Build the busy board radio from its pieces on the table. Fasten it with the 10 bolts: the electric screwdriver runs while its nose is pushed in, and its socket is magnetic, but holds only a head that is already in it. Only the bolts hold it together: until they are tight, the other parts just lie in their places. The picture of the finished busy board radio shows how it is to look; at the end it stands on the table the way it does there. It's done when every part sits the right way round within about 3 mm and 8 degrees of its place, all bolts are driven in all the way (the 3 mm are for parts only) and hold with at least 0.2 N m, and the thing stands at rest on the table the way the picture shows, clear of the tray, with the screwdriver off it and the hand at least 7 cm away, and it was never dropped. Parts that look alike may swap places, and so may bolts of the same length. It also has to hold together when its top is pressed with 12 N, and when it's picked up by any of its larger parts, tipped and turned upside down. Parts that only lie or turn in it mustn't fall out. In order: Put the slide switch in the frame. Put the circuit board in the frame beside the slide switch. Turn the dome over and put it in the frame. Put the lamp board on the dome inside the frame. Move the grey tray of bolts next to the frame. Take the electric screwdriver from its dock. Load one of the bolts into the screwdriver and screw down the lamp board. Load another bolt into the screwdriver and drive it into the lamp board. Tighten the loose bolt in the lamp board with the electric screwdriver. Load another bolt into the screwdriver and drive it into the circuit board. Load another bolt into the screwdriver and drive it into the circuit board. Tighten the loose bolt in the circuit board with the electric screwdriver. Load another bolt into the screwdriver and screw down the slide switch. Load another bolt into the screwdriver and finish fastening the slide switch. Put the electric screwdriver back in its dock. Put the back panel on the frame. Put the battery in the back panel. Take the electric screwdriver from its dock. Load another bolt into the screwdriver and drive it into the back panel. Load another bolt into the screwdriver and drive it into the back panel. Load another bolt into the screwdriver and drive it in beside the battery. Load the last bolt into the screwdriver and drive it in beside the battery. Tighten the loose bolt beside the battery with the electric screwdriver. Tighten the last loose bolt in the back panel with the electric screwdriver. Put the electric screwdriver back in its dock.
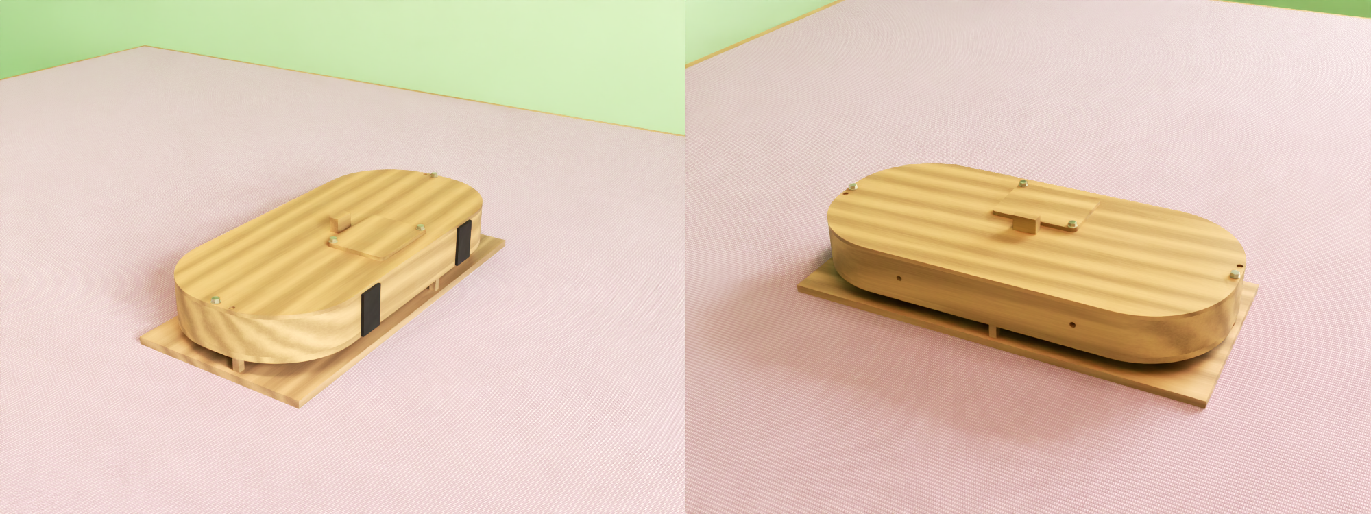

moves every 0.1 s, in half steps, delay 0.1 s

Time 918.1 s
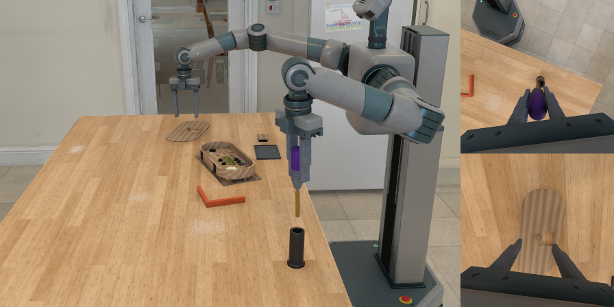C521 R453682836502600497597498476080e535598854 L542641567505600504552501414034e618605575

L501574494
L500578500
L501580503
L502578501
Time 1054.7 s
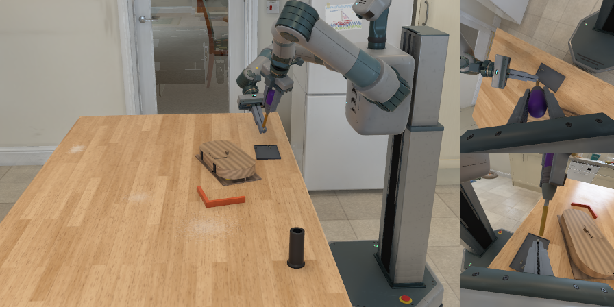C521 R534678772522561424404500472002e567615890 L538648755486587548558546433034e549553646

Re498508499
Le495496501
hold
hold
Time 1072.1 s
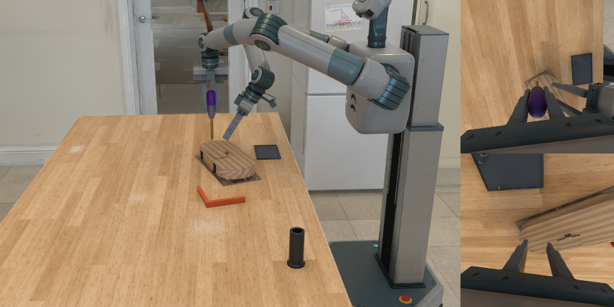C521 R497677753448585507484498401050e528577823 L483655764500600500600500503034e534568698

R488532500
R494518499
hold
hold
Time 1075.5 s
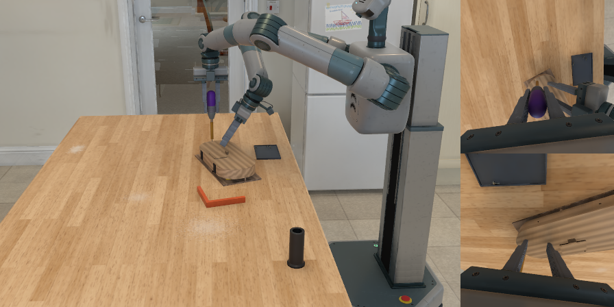C521 R494683754448585508485500401050e526581820 L483655764500600500600500503034e534568698

L504498514
hold
L503498506
L503500502
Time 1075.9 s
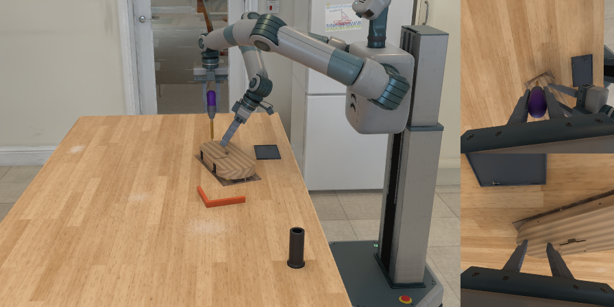C521 R494683754448585508485500401050e526581820 L483656766500600500600500503034e534569700

L504502500
L503502499
L501500498
L501496498
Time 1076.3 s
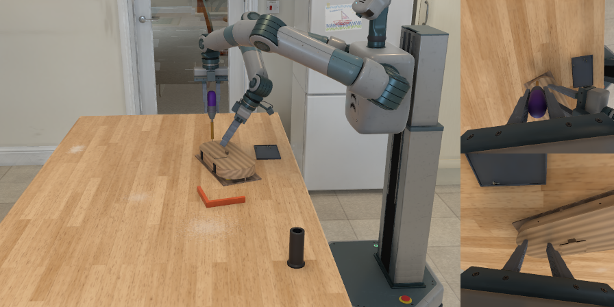C521 R494683754448585508485500401050e526581820 L483656767500600500600500503034e534569700

L501498498
hold
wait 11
L500500496
hold
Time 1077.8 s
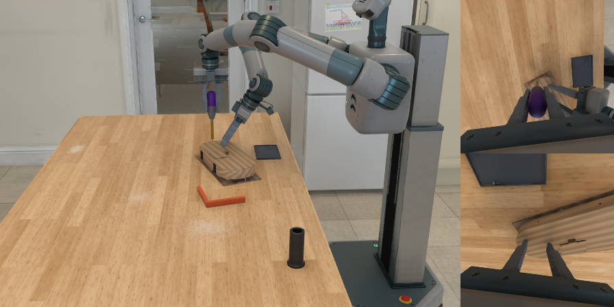C521 R494683754448585508485500401050e526581820 L483656767500600500600500503034e533570700

L500502496
L500502496
hold
L503502495
L505502496
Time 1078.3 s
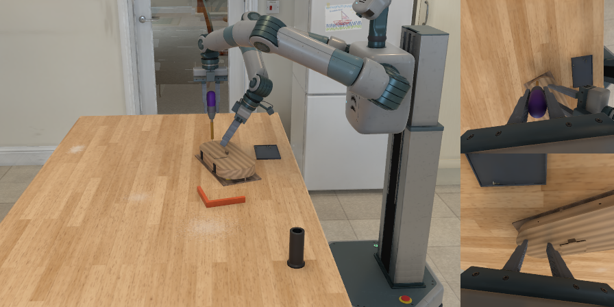C521 R494683754447585508485500401050e526581820 L483656766501600501600499503034e533570700

L505502499
hold
L504502500
L502502501
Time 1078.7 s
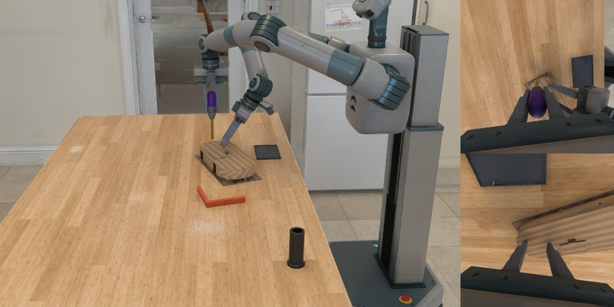C521 R494683754448585508485500401050e526581820 L483656766500600501600500503034e533569699

L500502500
L498502499
L499502497
L500502496
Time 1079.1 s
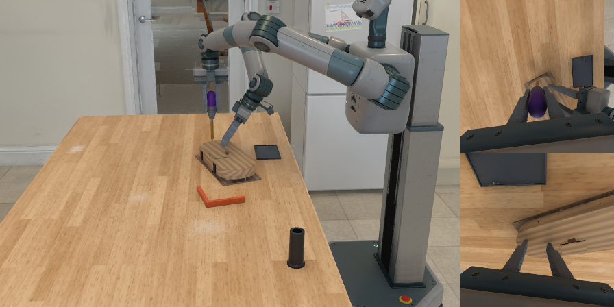C521 R494683754447585508485500401050e526581820 L483656767501600500600499503034e533570700

L501502494
L502502492
L504502493
L506502494
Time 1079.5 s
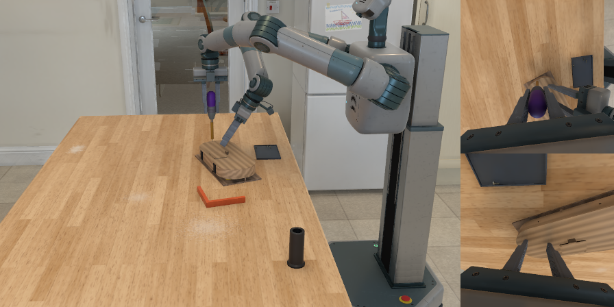C521 R494683754447585508485500401050e526581820 L483656766501600501600499503034e533570699

L505502499
L506502501497500501500
L504502505
L501502505
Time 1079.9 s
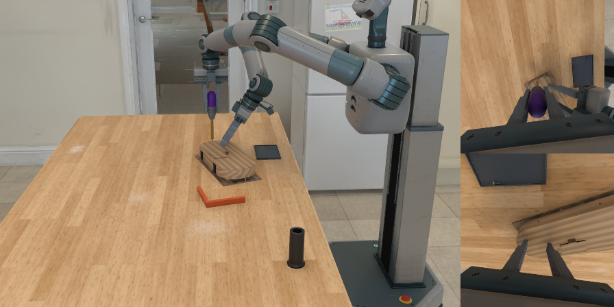C521 R494683754448585508485500401050e526581820 L483656766500600500600500503034e533569699

L500502504
L499502502
L501502498
hold
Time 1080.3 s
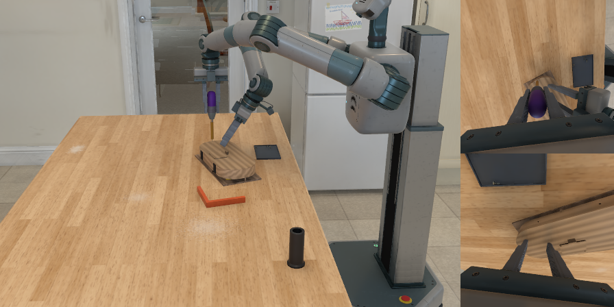C521 R494683754447585508485500401050e526581820 L483656767500600499600500503034e533570701

L502500497
hold
hold
hold
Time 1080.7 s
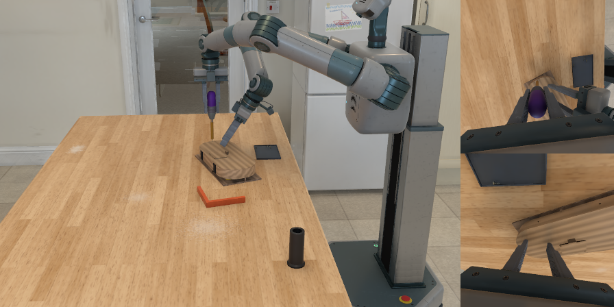C521 R494683754447585508485500401050e526581820 L483656766500600500600500503034e533570700

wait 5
L501502498
L501504498
L501506498
L501508498
L501508498
L501510498
L503496499
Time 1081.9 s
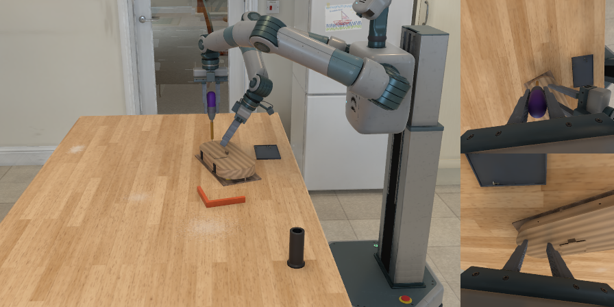C521 R494683754447585508485500401050e526581820 L483657766500600500600500503034e533570700

hold
hold
hold
hold
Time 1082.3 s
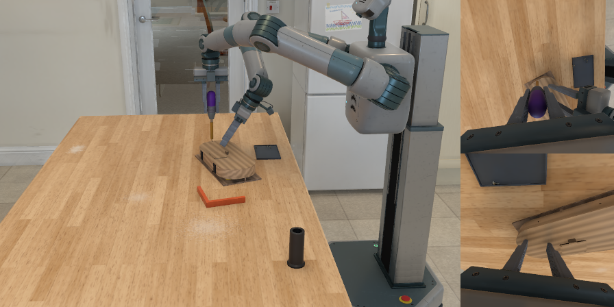C521 R494683754448585508485500401050e526581820 L483656766500600501600500503034e533569699

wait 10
L502502497
L503504495
hold
L506502494
hold
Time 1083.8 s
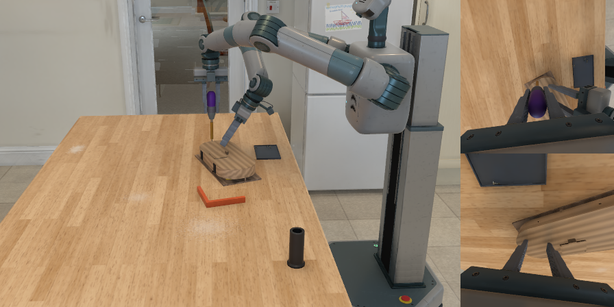C521 R494683754447585508485500401050e526581820 L483656766499600501600501503034e533570699

L506502497
L507502499
hold
L506502501
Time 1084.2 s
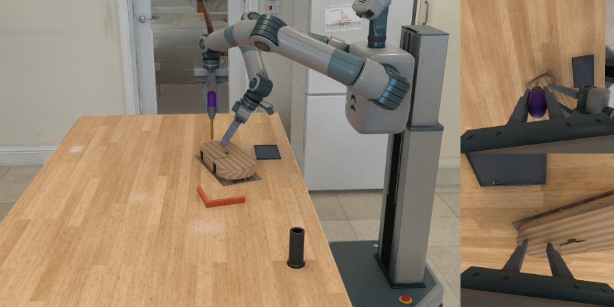C521 R494683754448585508485500401050e526581820 L483656766499600500600501503034e533569699

L503504502
L499504502
L497504501499500497500
L497502498
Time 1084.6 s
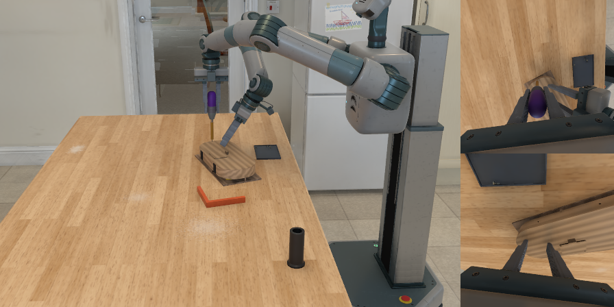C521 R494683754447585508485500401050e526581820 L483656766500600500600500503034e533569700

L499502495
L502502492
L505502491
L508502493
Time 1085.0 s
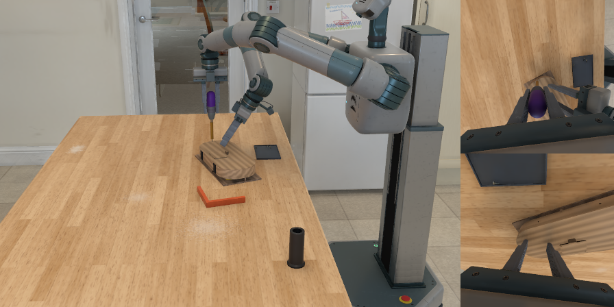C521 R494683754447585508485500401050e526581820 L483656766501600500600499503034e533570700

L509502496
L509502500
L507502504
L505502507
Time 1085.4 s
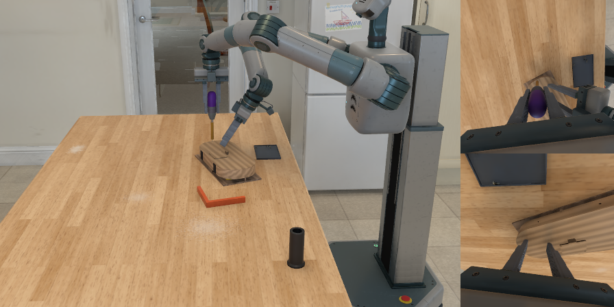C521 R494683754448585508485500401050e526581820 L483656766499600500600501503034e533569699

L501502505
L497502505
L497502501
L500502496
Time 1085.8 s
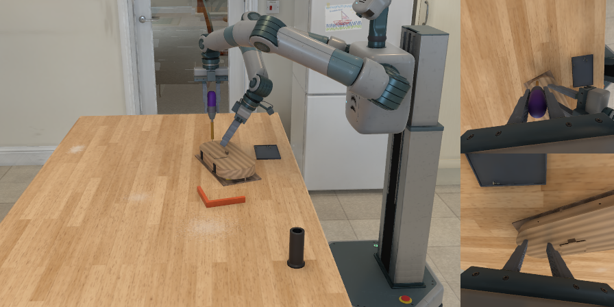C521 R494683754447585508485500401050e526581820 L483656767500600499600500503034e533570701

L503502495
hold
L502500497
hold
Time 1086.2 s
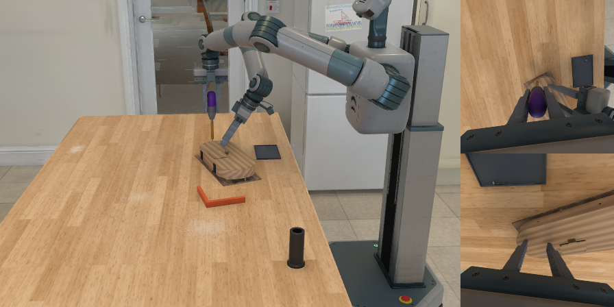C521 R494683754447585508485500401050e526581820 L483656766500600500600500503034e533570700

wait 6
L503504499
hold
L503508499
L503508499
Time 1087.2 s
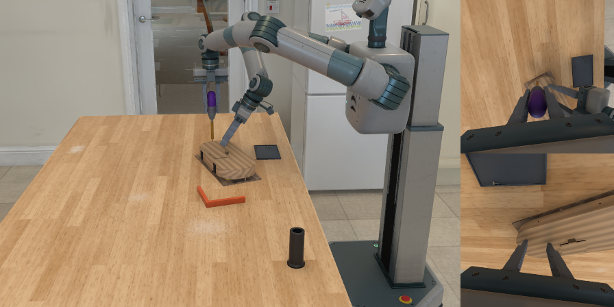C521 R494683754447585508485500401050e526581820 L483656766500600500600500503034e533570700

L502512497
L502512497
L503496499
hold
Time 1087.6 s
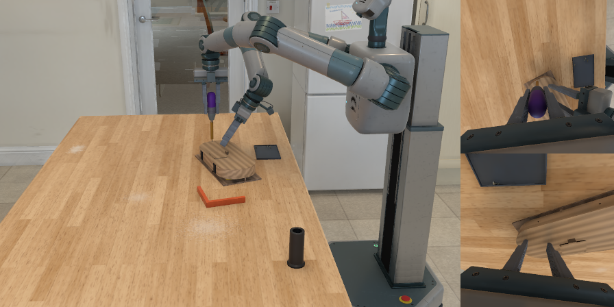C521 R494683754447585508485500401050e526581820 L483657766499600500600500503034e533570700

hold
L504500498
hold
hold
hold
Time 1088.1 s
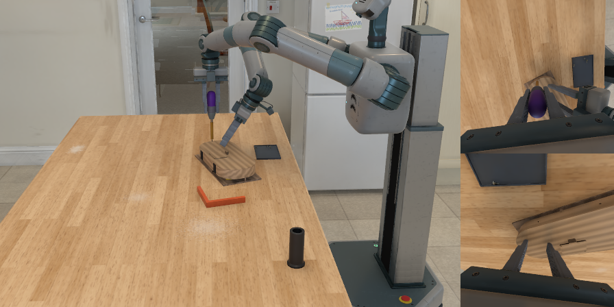C521 R494683754448585508485500401050e526581820 L483656766500600500600500503034e533570699

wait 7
L504500498
L504498498
L505496496
L504494493
L505494491
L503492490
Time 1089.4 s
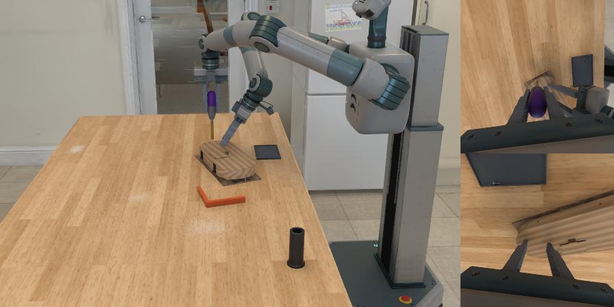C521 R494683754448585508485500401050e526581820 L483656766500600500600500503034e533570699

L503492490
L501492489
hold
hold
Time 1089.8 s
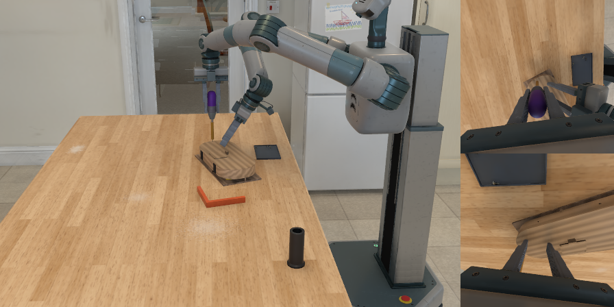C521 R494683754448585508485500401050e526581820 L483656764500600499600500503034e533569698

hold
hold
hold
hold
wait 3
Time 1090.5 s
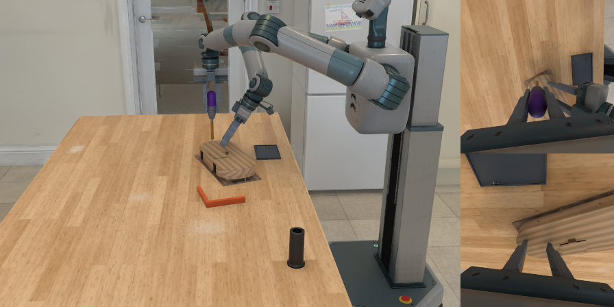C521 R494683754448585508485500401050e526581820 L483656764500600499600500503034e533569698

hold
hold
hold
hold
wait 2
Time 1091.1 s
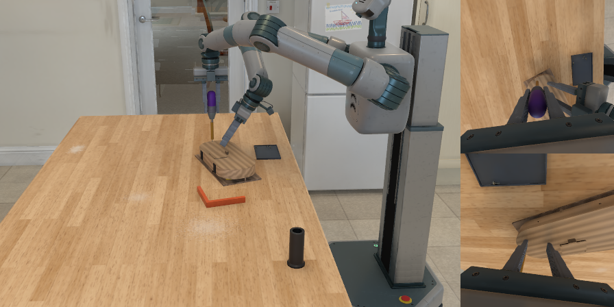C521 R494683754448585508485500401050e526581820 L483656764500600499600500503034e533569698

hold
hold
hold
hold
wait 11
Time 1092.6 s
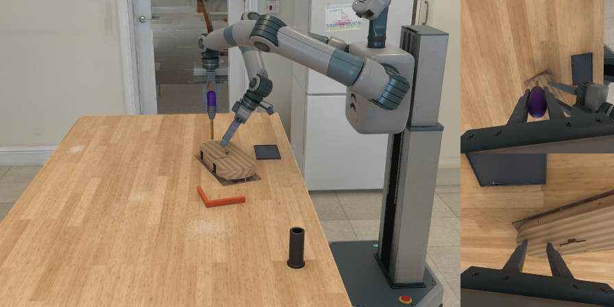C521 R494683754448585508485500401050e526581820 L483656764500600499600500503034e533569698

L503496499
L502496504
L502498508
L503498511
L502498513
L504498509
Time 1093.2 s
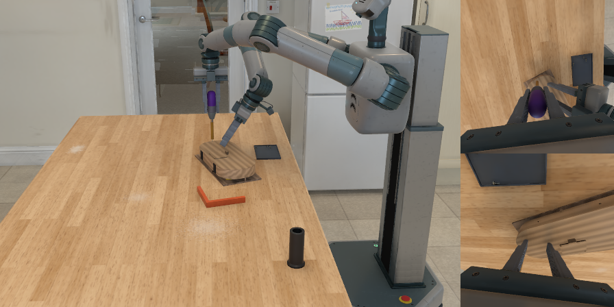C521 R494683754448585508485500401050e526581820 L483656765500600499600500503034e533569699

hold
L504500500
L503500499
L501502498
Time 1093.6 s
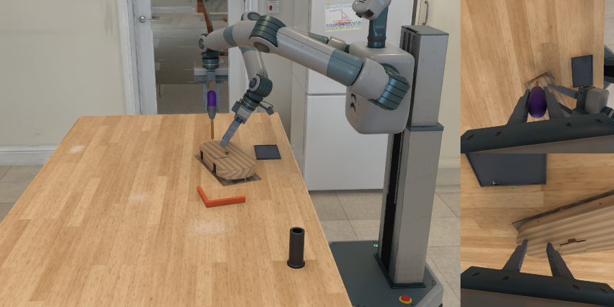C521 R494683754448585508485500401050e526581820 L483656767500600499600500503034e533570700

L503496499
L503498499
hold
hold
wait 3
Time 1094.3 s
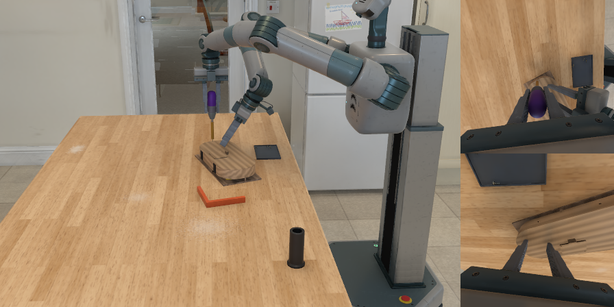C521 R494683754448585508485500401050e526581820 L483656767500600499600500503034e533570700

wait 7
L504500498
hold
L504502498
L504502498
hold
L504502500
hold
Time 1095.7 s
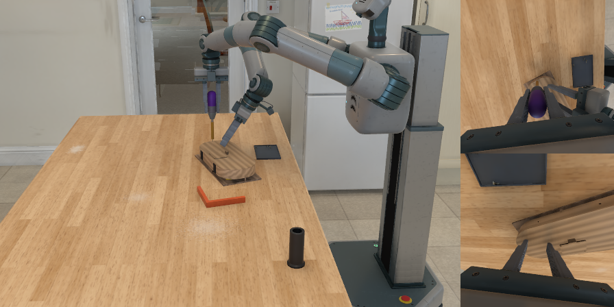C521 R494683754447585508485500401050e526581820 L483656767500600500600500503034e533570700

L502502501
hold
L500502500
L498502499
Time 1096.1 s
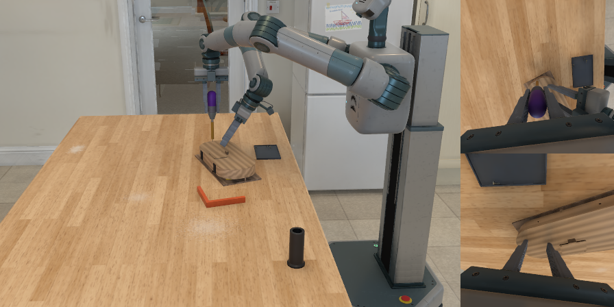C521 R494683754447585508485500401050e526581820 L483656767500600499600500503034e533570700

L499502497
L500502496
L503502495
hold
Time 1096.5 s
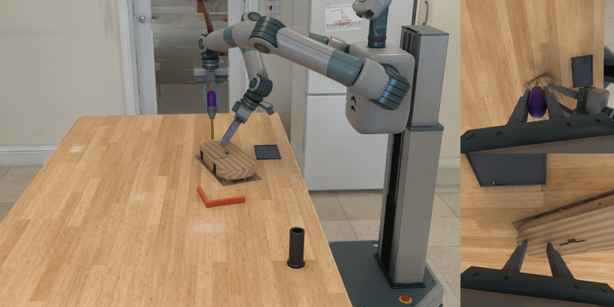C521 R494683754447585508485500401050e526581820 L483656767501600499600499503034e533571700

L506502497
L507502499
L506502501
L505502503
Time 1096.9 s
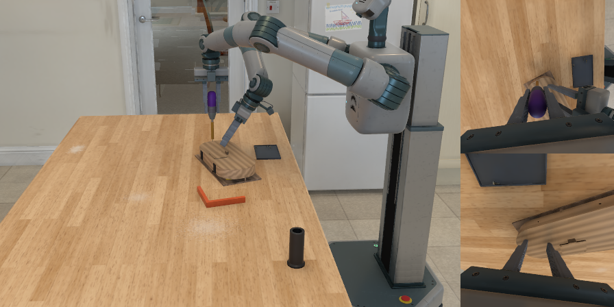C521 R494683754448585508485500401050e526581820 L483656766500600500600500503034e533570699

L502502504
L501502503
L497502501
L497502498
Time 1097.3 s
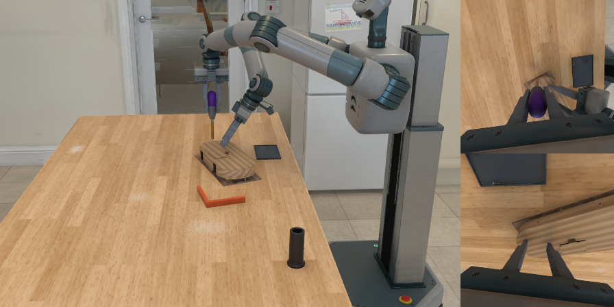C521 R494683754448585508485500401050e526581820 L483656767500600499600500503034e533570700

L498502496
L500502496
L505502496
hold
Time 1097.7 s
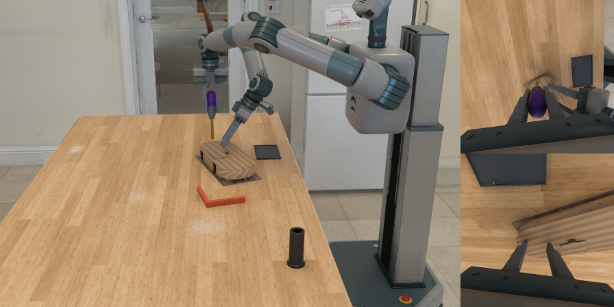C521 R494683754447585508485500401050e526581820 L483656767501600499600499503034e533571700

L504500498
hold
L503500499
hold
hold
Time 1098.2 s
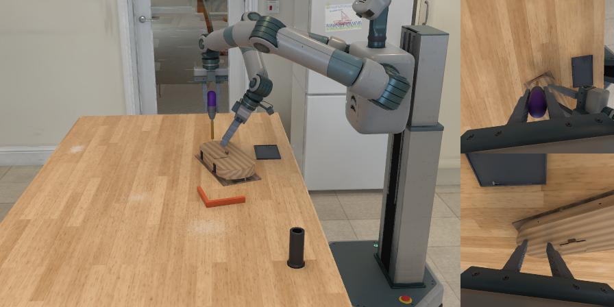C521 R494683754448585508485500401050e526581820 L483656767500600500600500503034e533570700

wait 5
L503504499
L503506499
L503508499
L502510497
L501512498
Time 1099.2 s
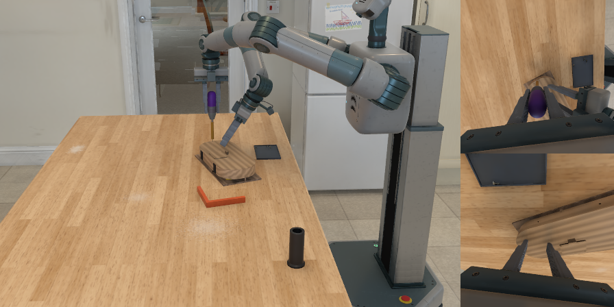C521 R494683754447585508485500401050e526581820 L483657767500600500600500503034e533570700

L502512497
L501496498
L504488498
hold
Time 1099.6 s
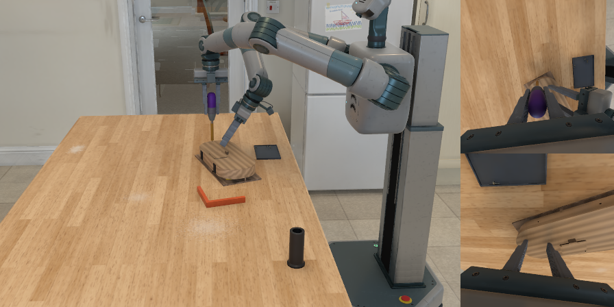C521 R494683754448585508485500401050e526581820 L483657767500600500600500503034e533571699

hold
hold
hold
hold
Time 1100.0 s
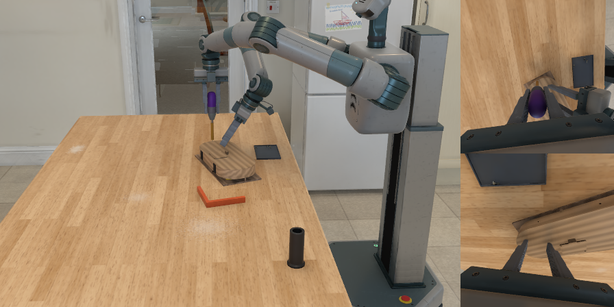C521 R494683754448585508485500401050e526581820 L483657767500600500600500503034e533571700

hold
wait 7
L503498495498502499500
L505500496
hold
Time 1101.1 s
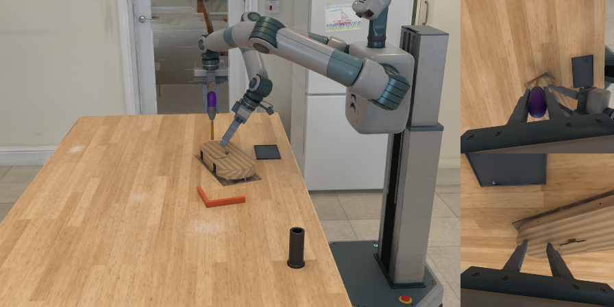C521 R494683754448585508485500401050e526581820 L483657767500600500600500502034e533571699

hold
L505496499
L504496500
L502496501
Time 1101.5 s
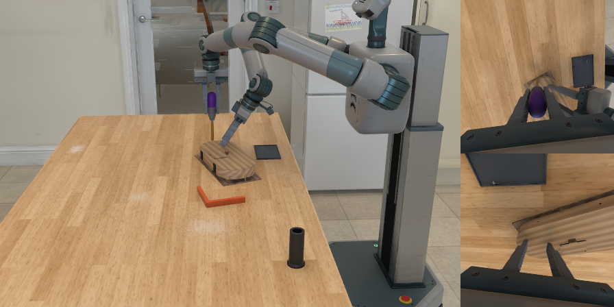C521 R494683754448585508485500401050e526581820 L483657767500600500600500502034e533571699

hold
L498494499
L499494497
L499494495
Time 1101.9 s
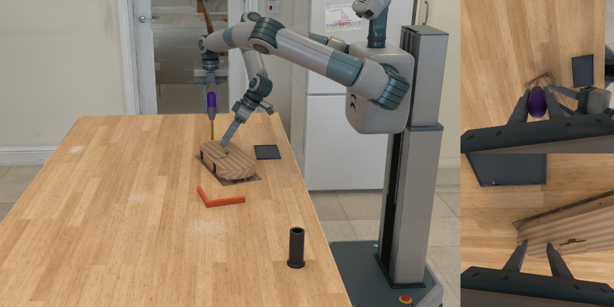C521 R494683754448585508485500401050e526581820 L483657767501600499600499502034e533571700

L502496492
L505496491
L508496493
L509498496
